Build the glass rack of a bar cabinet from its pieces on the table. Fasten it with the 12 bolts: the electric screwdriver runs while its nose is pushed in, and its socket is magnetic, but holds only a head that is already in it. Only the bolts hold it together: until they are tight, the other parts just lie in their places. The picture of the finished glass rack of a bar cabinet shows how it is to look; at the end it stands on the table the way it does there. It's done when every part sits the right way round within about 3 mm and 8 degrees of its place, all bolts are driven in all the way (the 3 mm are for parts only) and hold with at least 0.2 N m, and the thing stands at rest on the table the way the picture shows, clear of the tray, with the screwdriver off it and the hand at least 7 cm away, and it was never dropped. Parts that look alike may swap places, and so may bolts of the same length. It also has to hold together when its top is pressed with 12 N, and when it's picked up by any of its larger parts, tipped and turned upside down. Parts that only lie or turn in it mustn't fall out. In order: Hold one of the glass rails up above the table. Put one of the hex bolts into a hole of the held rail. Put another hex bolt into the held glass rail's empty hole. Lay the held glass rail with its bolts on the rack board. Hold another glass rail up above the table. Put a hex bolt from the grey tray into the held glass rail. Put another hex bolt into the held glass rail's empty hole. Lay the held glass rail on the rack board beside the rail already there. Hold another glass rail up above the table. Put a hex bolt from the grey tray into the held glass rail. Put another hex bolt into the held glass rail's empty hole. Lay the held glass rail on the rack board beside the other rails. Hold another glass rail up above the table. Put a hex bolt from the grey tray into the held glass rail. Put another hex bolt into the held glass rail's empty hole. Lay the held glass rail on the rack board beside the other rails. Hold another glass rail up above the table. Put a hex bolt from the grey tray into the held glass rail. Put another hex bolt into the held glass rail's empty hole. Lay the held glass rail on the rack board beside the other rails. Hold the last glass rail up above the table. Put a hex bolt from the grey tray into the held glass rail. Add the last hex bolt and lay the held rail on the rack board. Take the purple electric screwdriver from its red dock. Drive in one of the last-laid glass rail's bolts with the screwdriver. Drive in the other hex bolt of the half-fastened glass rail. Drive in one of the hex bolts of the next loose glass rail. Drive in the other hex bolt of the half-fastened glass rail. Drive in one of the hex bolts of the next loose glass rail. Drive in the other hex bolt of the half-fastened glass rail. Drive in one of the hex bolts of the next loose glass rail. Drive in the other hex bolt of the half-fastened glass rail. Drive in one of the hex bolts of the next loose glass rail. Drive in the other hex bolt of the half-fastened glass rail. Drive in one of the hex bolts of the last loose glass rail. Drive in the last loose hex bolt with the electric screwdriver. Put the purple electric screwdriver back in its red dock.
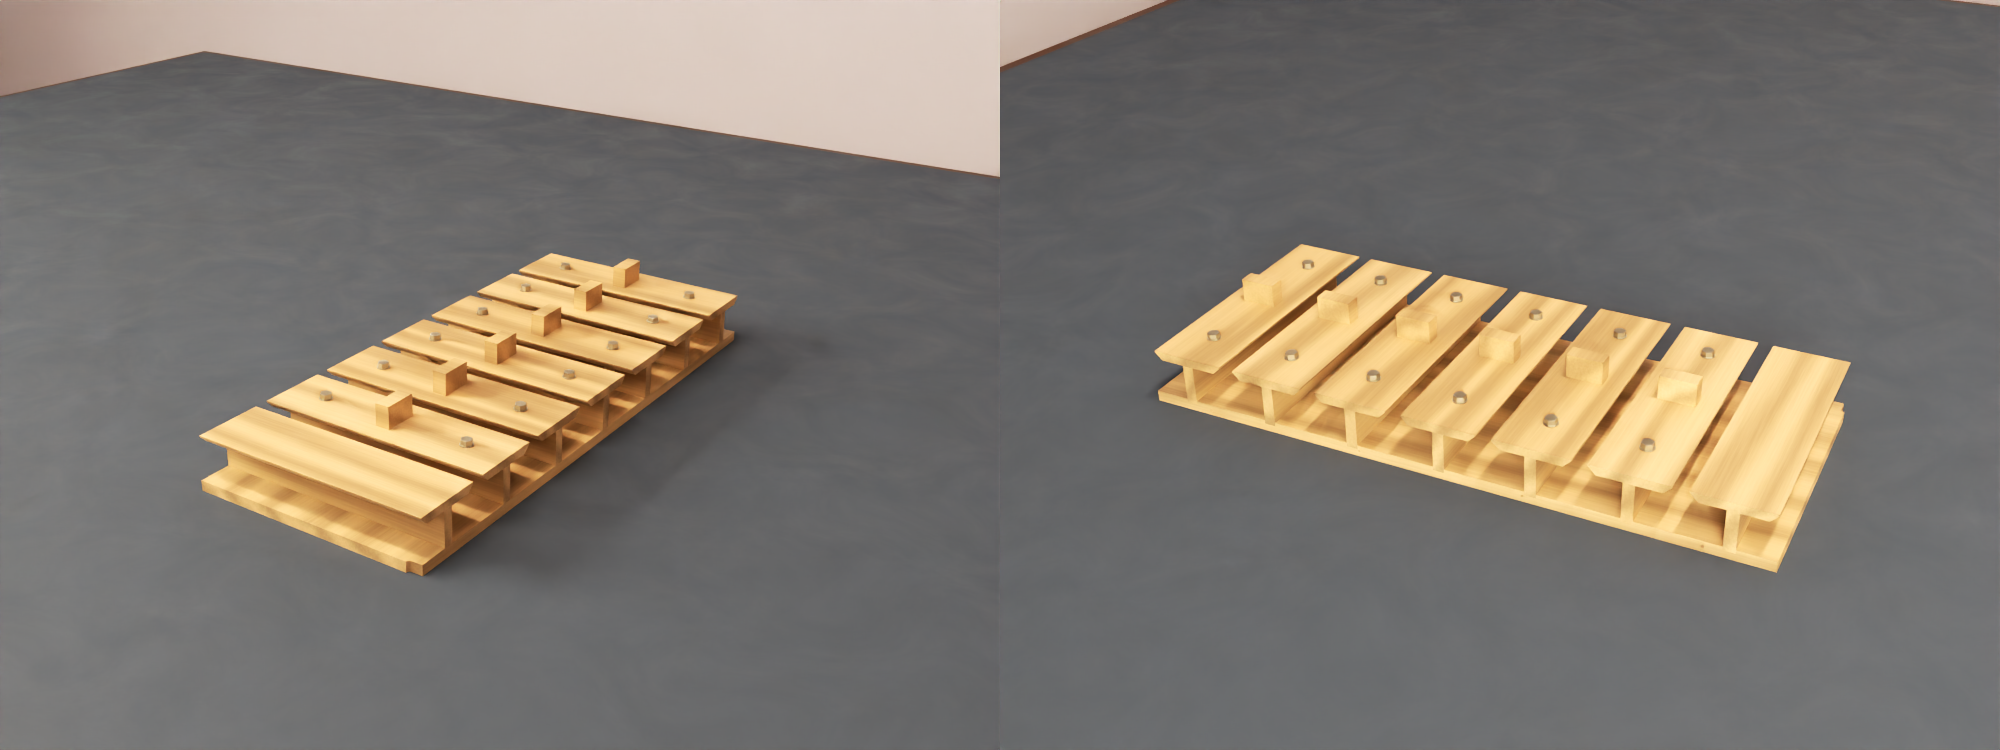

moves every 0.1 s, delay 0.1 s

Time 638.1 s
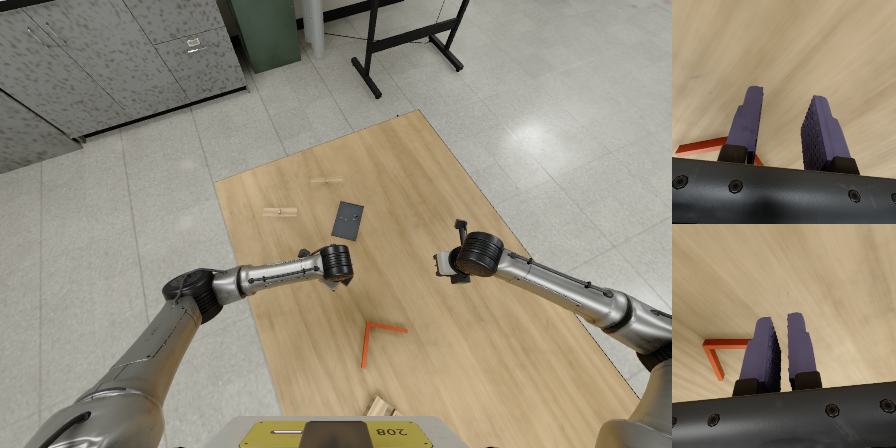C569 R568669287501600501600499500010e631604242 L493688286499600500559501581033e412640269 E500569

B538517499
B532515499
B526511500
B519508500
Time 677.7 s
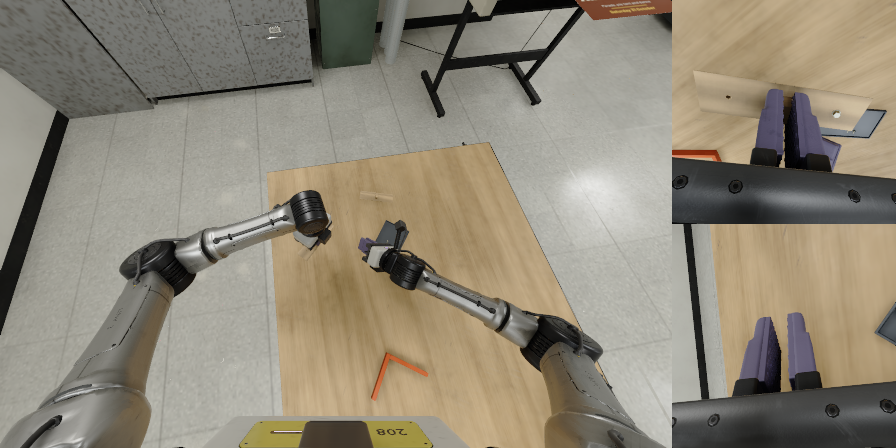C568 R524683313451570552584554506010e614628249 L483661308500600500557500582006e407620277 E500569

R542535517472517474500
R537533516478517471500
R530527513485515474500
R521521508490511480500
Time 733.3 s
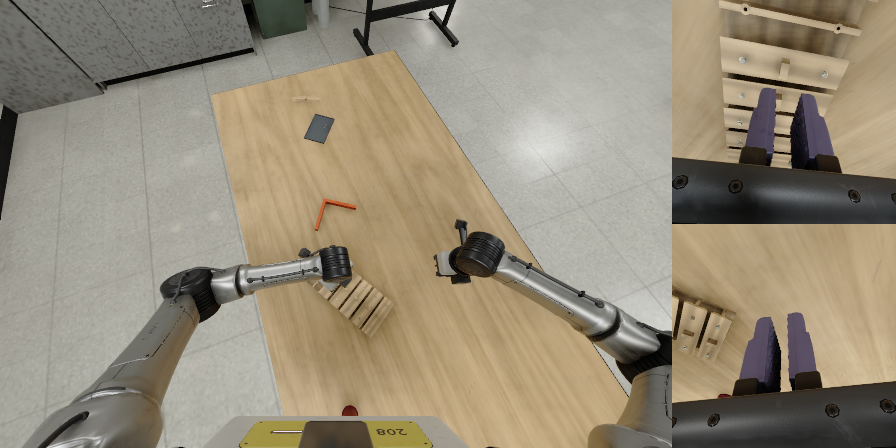C568 R580669279501600500600499499010e641612225 L504688279500600500566500576025e424639263 E500569

hold
hold
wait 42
B503501499
B509503497
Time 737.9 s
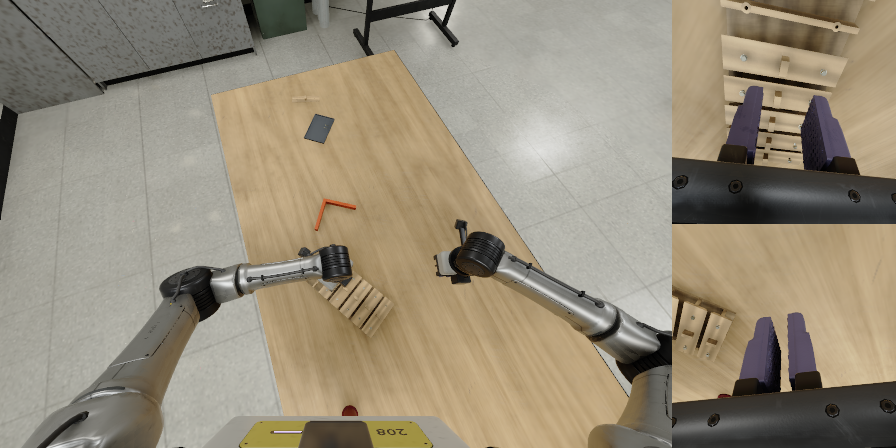C568 R580669279501600500600499499010e641612226 L504688279499600500566500576033e424639263 E500569

B515505495
B521508493
B527510491
B533512489
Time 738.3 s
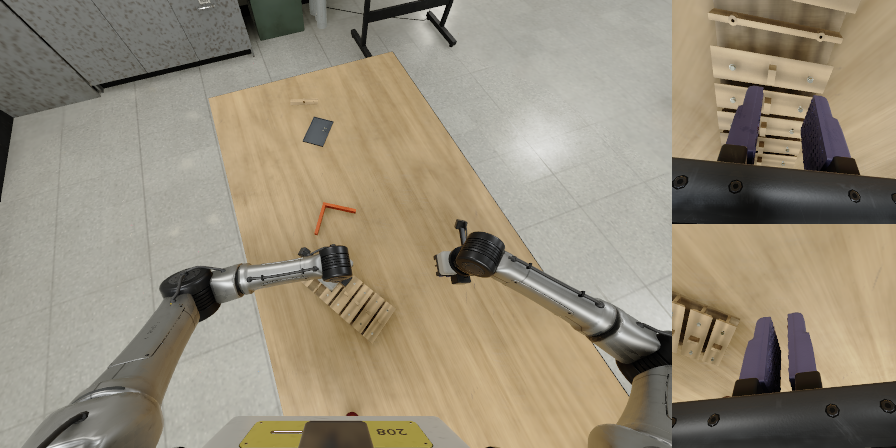C568 R576669283501600500600499498010e637612230 L501688283499600500566500575033e420639269 E500569

B539515488
B544518486
B548519484
B552521483
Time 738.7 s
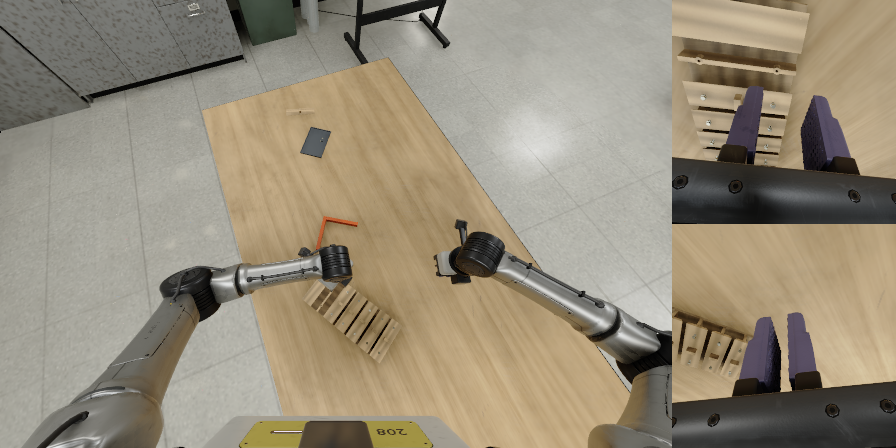C569 R570669288501600501600499501010e631612237 L494687286499600500564500577033e414639271 E500569

B556524482
B559527480
B562529479
B564530479
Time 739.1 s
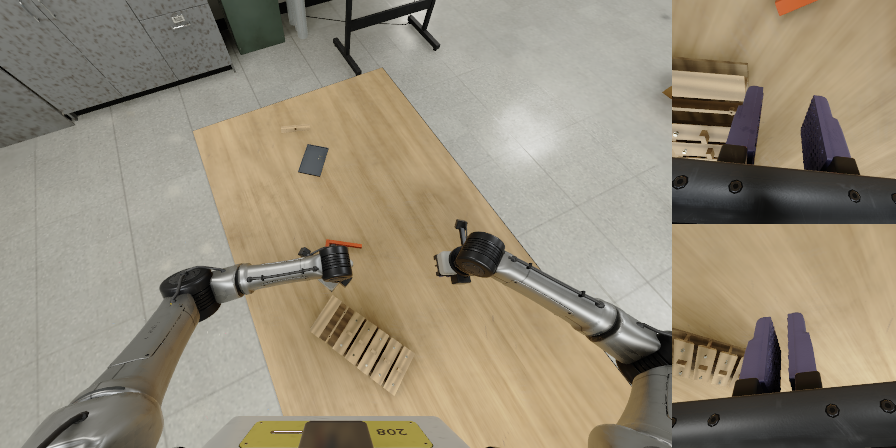C569 R575671282501600501600499498010e634614230 L499690282499600500566500575033e418641270 E500569

B565532478
B566534477
B566536477
B565537478
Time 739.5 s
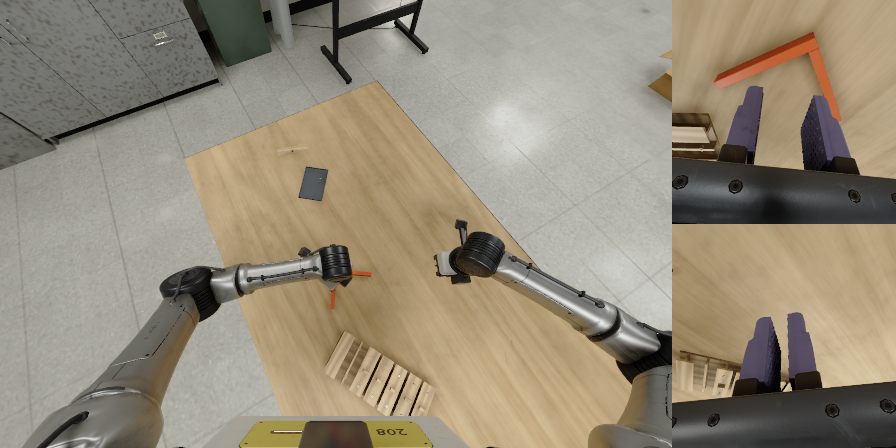C569 R572668286501600500600499499010e631611235 L496686286499600500565500576033e415637274 E500569

B564538478
B563538478
B561538478
B558538479
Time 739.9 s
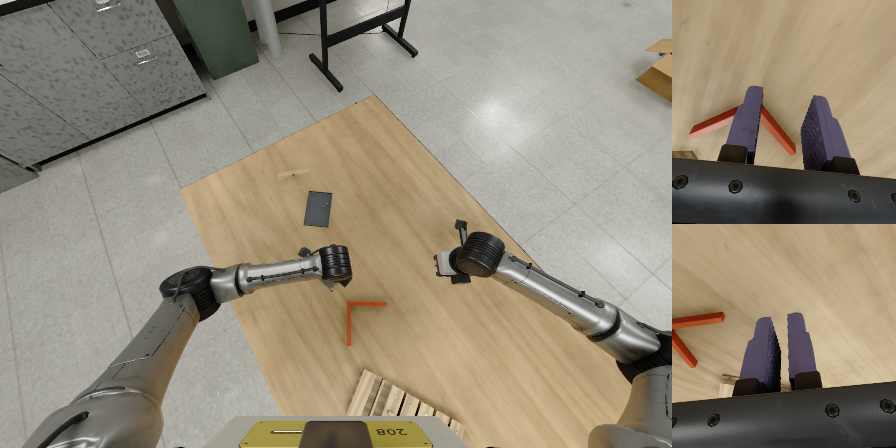C568 R574670288501600500600499498010e633613236 L498689288499600500566500575033e416640277 E500569

B555537479
B552536480
B548535482
B544532484
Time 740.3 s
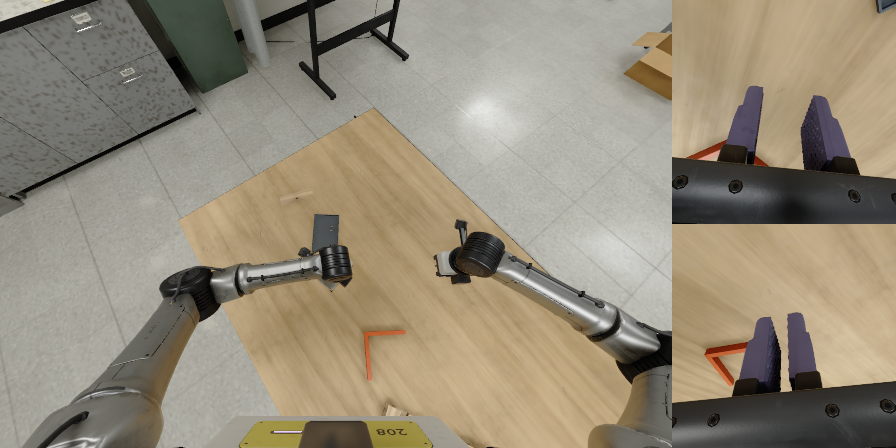C568 R572664285501600501600499499010e631607233 L496683284499600500565500576033e415634271 E500569

B539530485
B534527486
B530524488
B525520490
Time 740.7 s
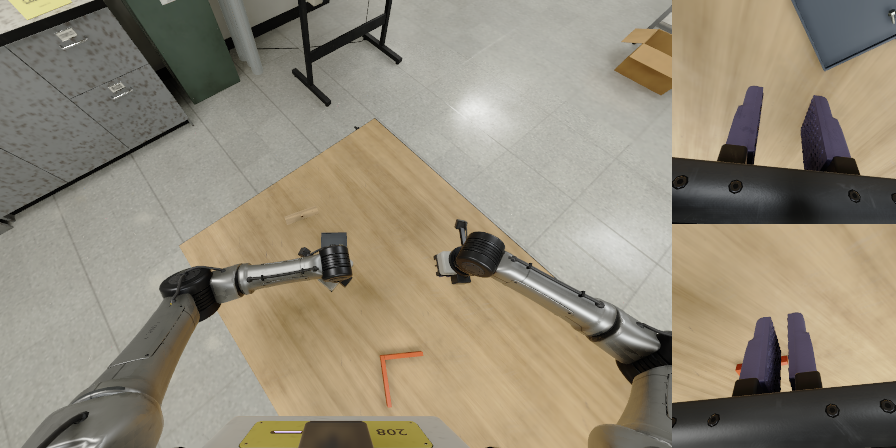C569 R576668283500600500600500500010e637611231 L500686282499600500565500576033e420638267 E500569

B520517492
B515513494
B510508496
B505504498
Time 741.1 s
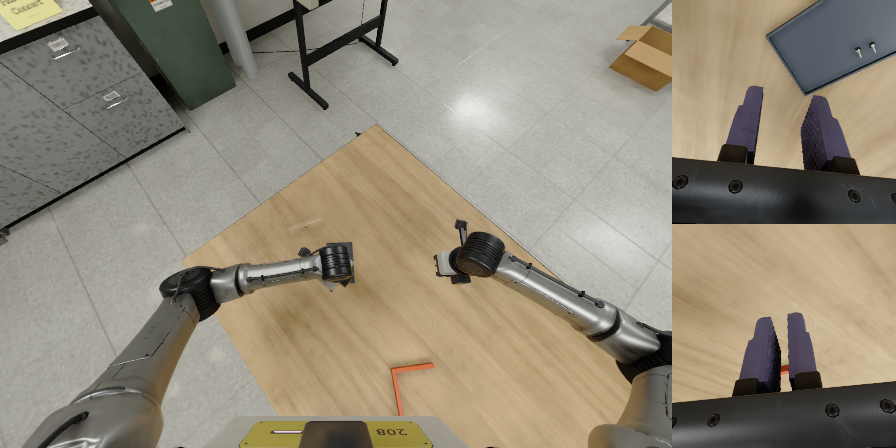C568 R575669284501600500600499501010e637612232 L499688282499600500564500577033e420639265 E500569

hold
hold
hold
hold
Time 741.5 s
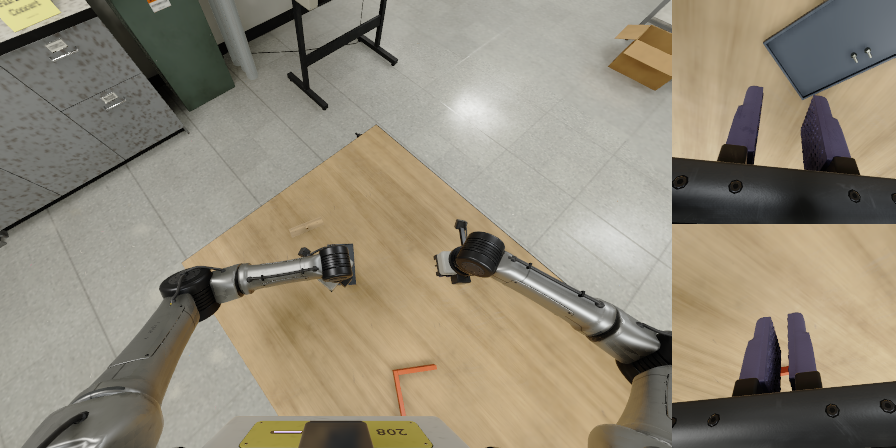C568 R578669282501600500600499501010e641612230 L503687280499600500563500577033e423639262 E500569

hold
hold
hold
hold
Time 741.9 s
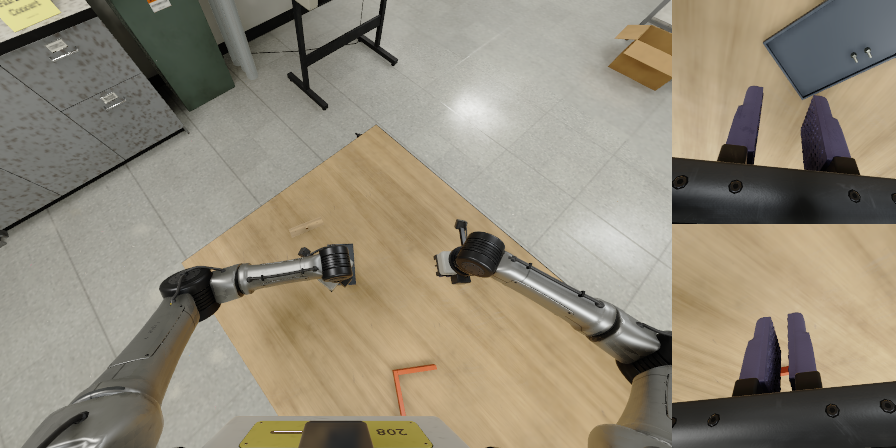C568 R578669282501600500600499501010e641612230 L502687280499600500563500577033e423639262 E500569

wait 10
L498501504500501500500
L495501509500502500500
L489502518500505500500
L484503526500507500500
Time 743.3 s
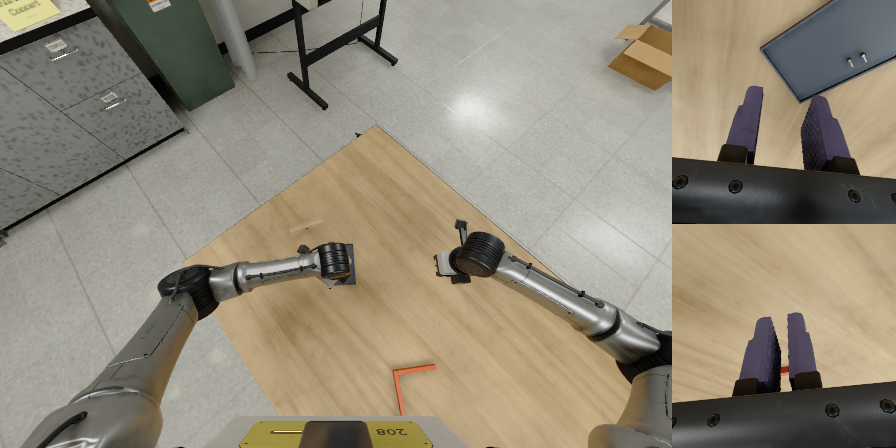C568 R578669282501600500600499501010e641612230 L500688284499600500566500575033e421637263 E500569

L479504536500509500500
L477505543500511500500
L476506546500512500500
L475508546500512499500
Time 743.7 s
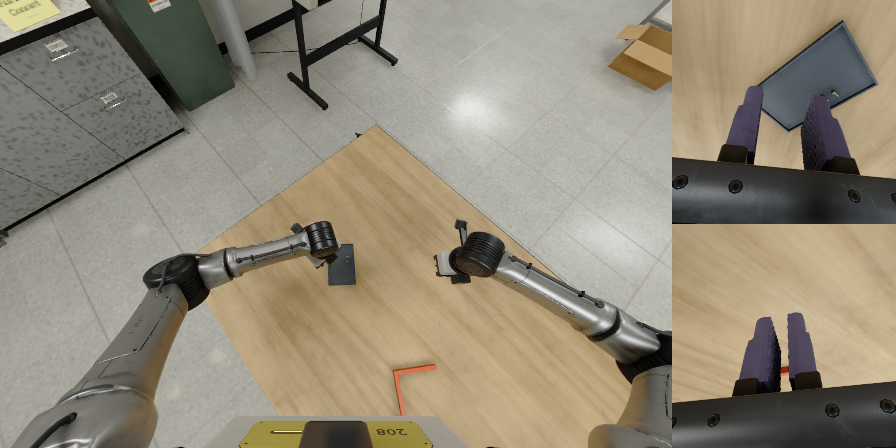C568 R578669282501600501600499501010e641612230 L491690300499600500577500564033e417631268 E500569

L474508546500512499500
L474507545500512500500
L475507543501511500500
L477510540501510500500
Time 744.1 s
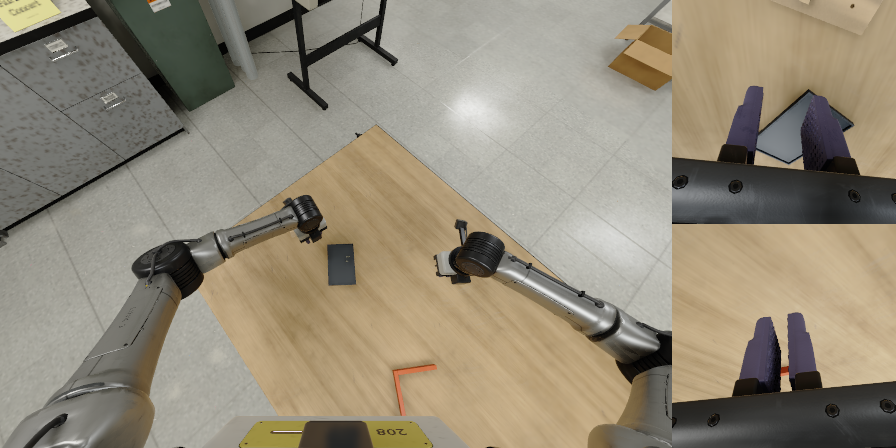C568 R578669283501600501600499501010e641612230 L480693319500600500587500550033e416625273 E500569

L482513532500508500500
L489513523500506500500
L495512513
L498510506501502500500
